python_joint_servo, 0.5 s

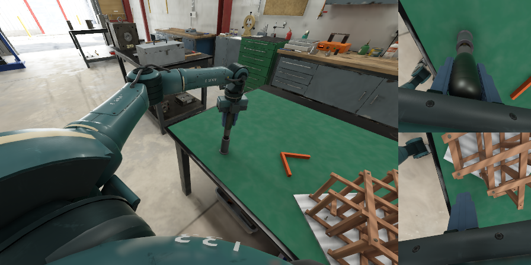R joints 118 65 -108 114 -76 92 -32, 400 -291 272, -1 0 -100, 98 -18 -1, 0. L joints 90 36 -93 66 -89 88 76, 583 258 184, 1 1 -100, 71 -70 0, 34. Torso joints 386. Base. Head 37 40. Camera 97 51 563, 61 46 -65, 60 -80 0
right.servo_j([2.055, 1.127, -1.884, 1.995, -1.334, 1.606, -0.555])
right.gripper.move(0.000)
left.servo_j([1.579, 0.621, -1.616, 1.158, -1.557, 1.537, 1.328])
left.gripper.move(0.034)
torso.move(0.386)
base.move(0.000, 0.000, 0.000)
head.move(0.648, 0.702)

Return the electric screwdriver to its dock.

right.servo_j([2.055, 1.128, -1.884, 1.996, -1.335, 1.606, -0.554])
left.servo_j([1.566, 0.617, -1.618, 1.153, -1.563, 1.525, 1.328])
left.gripper.move(0.000)
